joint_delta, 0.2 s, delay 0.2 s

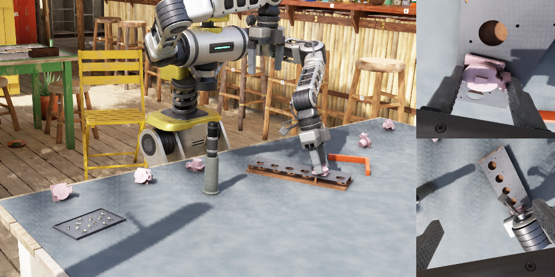R joints 120 32 -92 101 -62 99 -110, 390 -105 333, 0 0 -100, 0 100 0, 110. L joints 88 -1 -112 64 -103 67 89, 554 -14 48, 33 10 -94, -31 95 -1, 53. Torso joints 364. Base. Camera 1397 -1352 589, -67 68 -29, 70 71 2

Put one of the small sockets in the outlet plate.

R499500500498499500498500 L488494495486495491498490 B500500500
